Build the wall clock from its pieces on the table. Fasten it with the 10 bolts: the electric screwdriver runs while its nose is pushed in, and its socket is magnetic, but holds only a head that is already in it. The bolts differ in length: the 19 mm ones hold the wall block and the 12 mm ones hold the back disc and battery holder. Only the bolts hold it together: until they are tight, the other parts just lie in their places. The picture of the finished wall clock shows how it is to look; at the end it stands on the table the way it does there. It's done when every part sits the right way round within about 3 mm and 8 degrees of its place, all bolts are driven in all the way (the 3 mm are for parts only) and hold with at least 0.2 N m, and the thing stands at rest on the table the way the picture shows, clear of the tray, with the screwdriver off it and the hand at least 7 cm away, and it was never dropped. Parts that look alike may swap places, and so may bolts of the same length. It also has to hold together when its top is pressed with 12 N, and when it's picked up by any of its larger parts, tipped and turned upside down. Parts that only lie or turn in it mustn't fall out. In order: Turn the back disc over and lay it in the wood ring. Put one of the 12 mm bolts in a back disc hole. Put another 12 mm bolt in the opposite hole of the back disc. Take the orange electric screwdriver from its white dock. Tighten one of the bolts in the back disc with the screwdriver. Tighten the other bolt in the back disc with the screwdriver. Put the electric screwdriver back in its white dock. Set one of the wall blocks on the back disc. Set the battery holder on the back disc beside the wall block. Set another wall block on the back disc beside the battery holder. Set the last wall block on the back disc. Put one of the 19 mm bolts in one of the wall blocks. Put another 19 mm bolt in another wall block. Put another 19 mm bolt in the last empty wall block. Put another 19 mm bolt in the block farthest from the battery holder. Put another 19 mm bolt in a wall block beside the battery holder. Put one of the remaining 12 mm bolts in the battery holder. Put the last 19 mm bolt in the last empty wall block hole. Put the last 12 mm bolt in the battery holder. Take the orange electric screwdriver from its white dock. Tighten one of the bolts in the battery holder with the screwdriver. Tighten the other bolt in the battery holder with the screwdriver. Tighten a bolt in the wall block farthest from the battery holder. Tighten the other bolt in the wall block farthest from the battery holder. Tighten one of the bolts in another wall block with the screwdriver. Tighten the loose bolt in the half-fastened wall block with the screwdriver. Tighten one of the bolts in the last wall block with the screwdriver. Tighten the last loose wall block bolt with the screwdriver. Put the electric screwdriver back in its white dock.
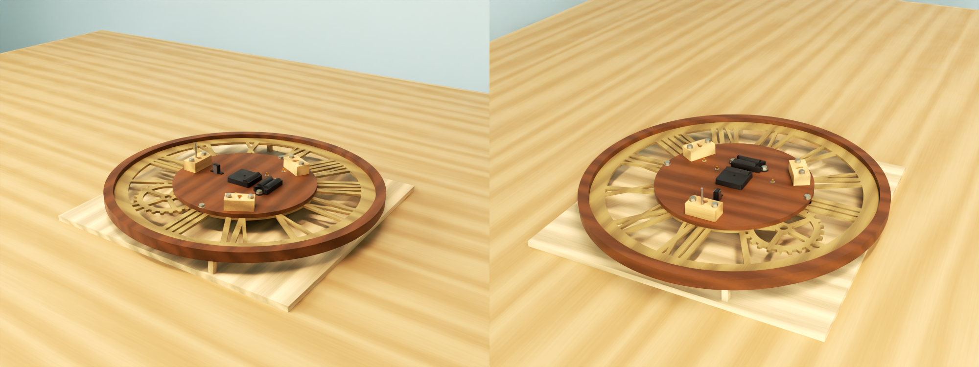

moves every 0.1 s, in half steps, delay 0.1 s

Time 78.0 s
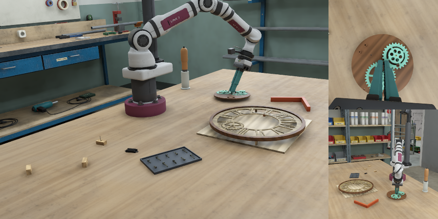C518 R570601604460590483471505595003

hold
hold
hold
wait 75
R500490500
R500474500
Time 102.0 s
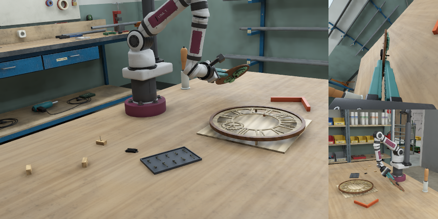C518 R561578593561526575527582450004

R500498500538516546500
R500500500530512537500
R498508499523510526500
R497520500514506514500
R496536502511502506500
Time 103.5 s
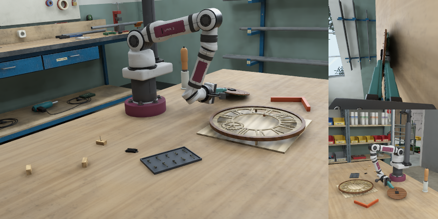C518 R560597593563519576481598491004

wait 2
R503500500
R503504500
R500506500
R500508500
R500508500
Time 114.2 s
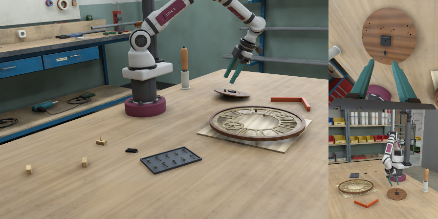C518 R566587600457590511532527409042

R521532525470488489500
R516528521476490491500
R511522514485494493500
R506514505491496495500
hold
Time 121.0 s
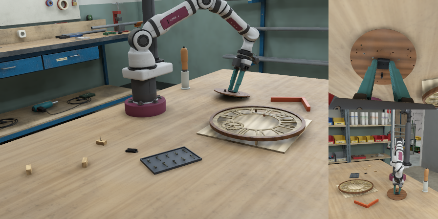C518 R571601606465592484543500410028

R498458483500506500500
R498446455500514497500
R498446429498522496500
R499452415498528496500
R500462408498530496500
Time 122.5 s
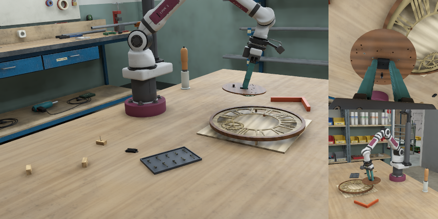C518 R571581545475597505473498404028

R505518399496532492500
R505522399498532493500
R505528399498532493500
R503534407497528495500
R501540426497524495500
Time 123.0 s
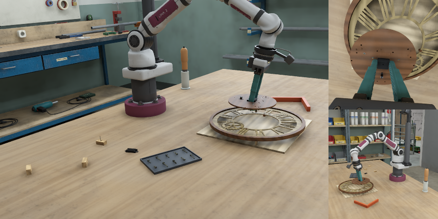C518 R572587519483598511446500416028

R500542449497516495500
R500538474
R502528491
hold
hold
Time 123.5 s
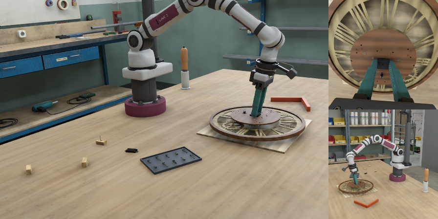C518 R572595510486598511439500421028

hold
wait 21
R500504500
R501508498
R501512498
R501512498
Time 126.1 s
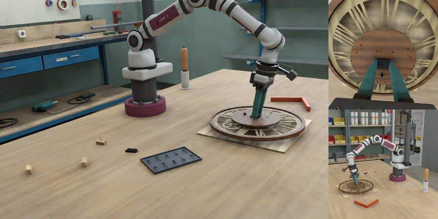C518 R572597510486598511439500421028

R501508498
R501504498
hold
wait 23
R500502500
R500504500
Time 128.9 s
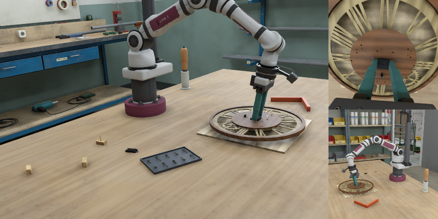C518 R572598510486598511439500421028

R500506500
hold
R500504500
R500500500500500500500
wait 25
R500500500500500500514
R500500500500500500509
hold
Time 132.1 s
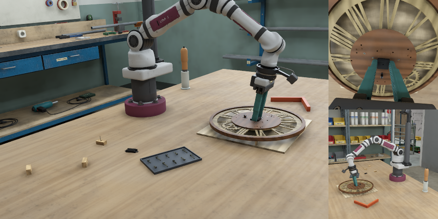C518 R572599510486598511439500421028

hold
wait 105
R500490500
R500472500
R495462493505500494500
R490462484515502484500
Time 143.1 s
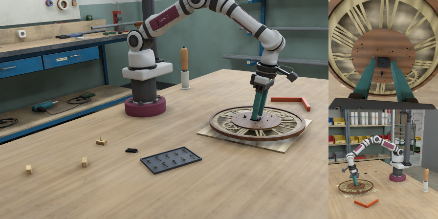C518 R572596510486598511439500421037

R483468476522504476500
R481476472524504473500
R478482470524504470503
R478484470522506469500
R477486468518508468495
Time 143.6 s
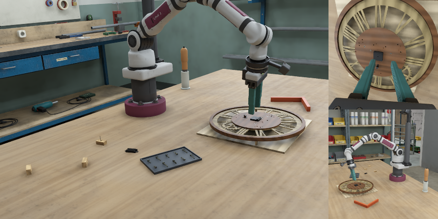C518 R568588503507596528439526425038

R477488468516508467500
R475490470513508464490
R475490470510510465500
R475490467508512465500
R475492467505514465500
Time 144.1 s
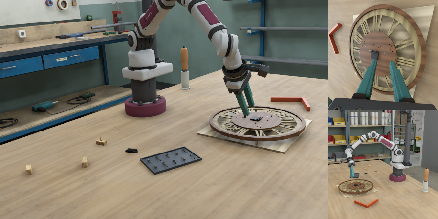C518 R562585495538584538447554435030

R475494467502516466496
R474494466500516469500
R472494467497518469500
R471492466494520469500
R469494465491522470495
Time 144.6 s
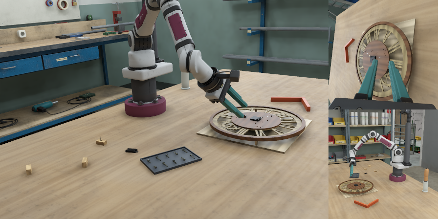C518 R555583486566568532457569442026

R466498465489524473500
R464502465488526477500
R462502464485528480500
R460504463483528483495
R458506463480528486500
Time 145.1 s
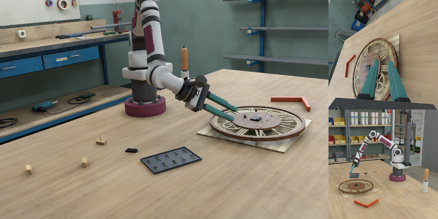C518 R545583477585552508461573444021

R454508465479530491500
R452508467475530496500
R451510468476530501496
R450514470475528506500
R449514471475526508500
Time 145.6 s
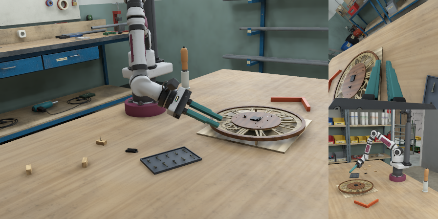C518 R533585468586544475451564441012

R447516470476526514500
R449518471478526518500
R449520474478524521500
R448522476478520524500
R449522477480520528500
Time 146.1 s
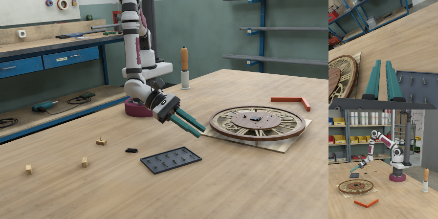C518 R519589461572545447431544443012

R449522480482518529500
R451524481482516532500
R451526484485514531500
R456528488488514531500
R465528490491510527500
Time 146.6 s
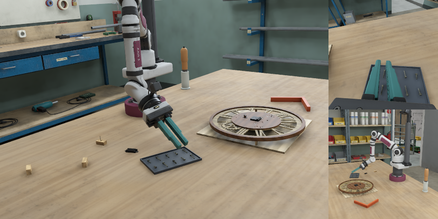C518 R506596456550551430415515449012

R476526491496506517500
R488520496498504509500
R496510499
hold
hold
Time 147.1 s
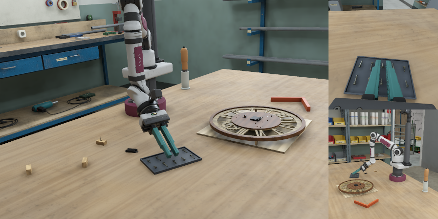C518 R500601455539554426411501454012

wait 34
R500502500
R501504498500498500500
R503506497
R501506498500498500500
R501506498
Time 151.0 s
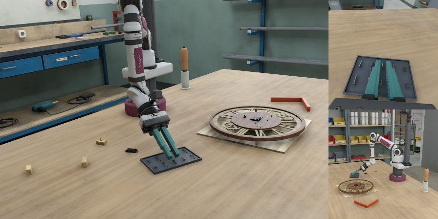C518 R500602454540554426412501453012

R500508500
R500508500
R500508500
R500508500
R500506500
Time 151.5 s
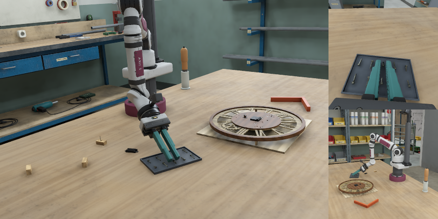C518 R501604454540554426412501453012

R500504500
hold
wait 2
R500504500500500500488
hold
hold
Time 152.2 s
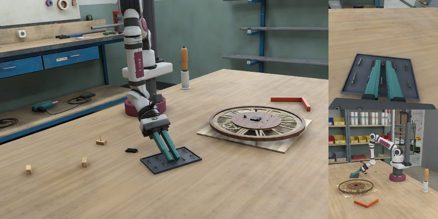C518 R501605454540553426412501453012

hold
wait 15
R500502503
R506492502503498500500
R513476503503494497500
R528458507502488488500
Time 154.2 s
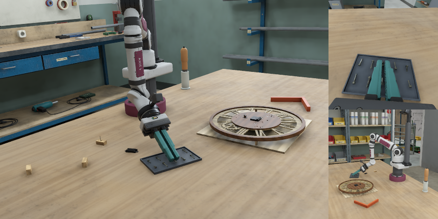C518 R501603454541554426412501452006

R547450515501480480500
R562450519504474475500
R569456522506470474500
R570460525507468475500
R568464527508466478500
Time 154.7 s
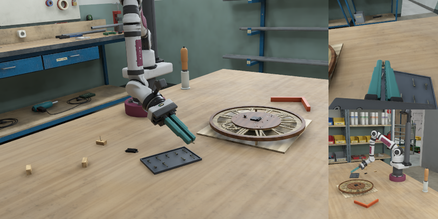C518 R515592459563547438425518437006

R564468529509464482500
R560470531510464485500
R560472533510462488500
R561476536509462492500
R558480536508460493500
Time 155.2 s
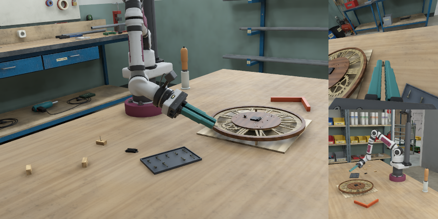C518 R531584466584541465451532419006

R554482536507460498500
R550486537506460502500
R548488539506462505500
R545490536507462508500
R541494535504464511500
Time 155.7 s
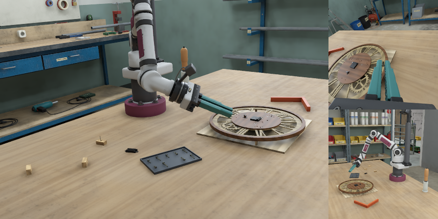C518 R545580476590544499480537409006

R538496536502464514500
R538496536500464516500
R536496535499466517500
R534498535498468519500
R531498535496468520500
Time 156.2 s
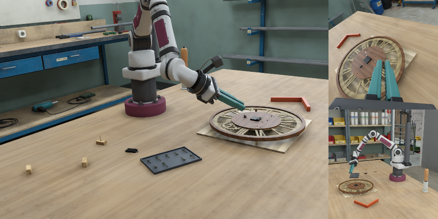C518 R555579485578556526505537407006

R531500535495468522500
R529502534495472522500
R529504534494472523500
R528504535491472524500
R525506536490474525500
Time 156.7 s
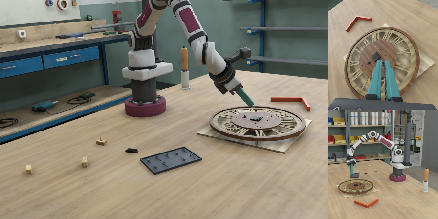C518 R563579494555572542522536409006

R524508534487476526500
R525510533486476527500
R522510533486478527500
R521510535483478527500
R522508536481480526500
